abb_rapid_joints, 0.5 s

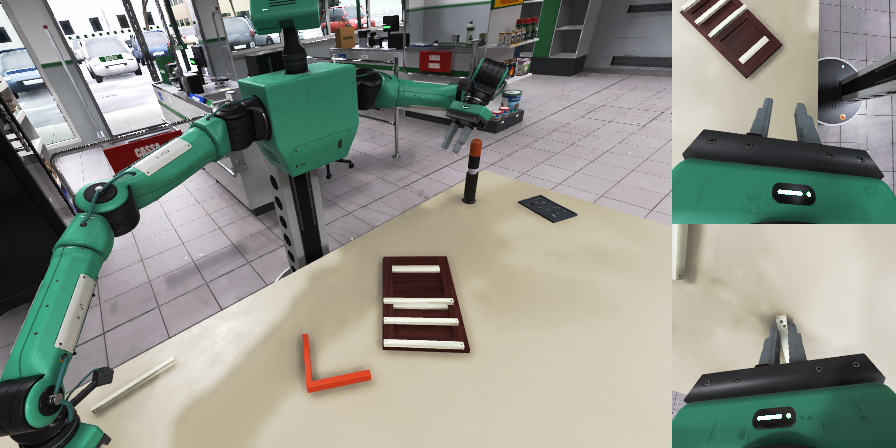R joints 76 66 -101 39 -75 70 -161, 541 -798 14, 0 0 -100, 75 66 0, 12. L joints 59 62 -43 119 111 -88 -42, 473 227 278, -7 -57 -82, -99 12 0, 32. Torso joints 591. Base. Camera 1031 -543 643, -71 44 -55, 59 80 -11
T_ROB_R: MoveAbsJ [75.7,66.4,-101.0,39.4,-74.7,70.2,-160.8], vmax, fine, tool0;
T_ROB_R: g_MoveTo 11.6;
T_ROB_L: MoveAbsJ [59.4,61.5,-42.6,118.5,111.3,-87.9,-41.8], vmax, fine, tool0;
T_ROB_L: g_MoveTo 31.6;
Set_torso [591.2];
Set_base [0.0,0.0,0.0];

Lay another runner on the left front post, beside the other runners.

T_ROB_R: MoveAbsJ [80.8,69.2,-100.6,44.4,-77.5,75.6,-157.8], vmax, fine, tool0;
T_ROB_R: g_MoveTo 0.5;
Set_base [0.0,-0.1,0.0];
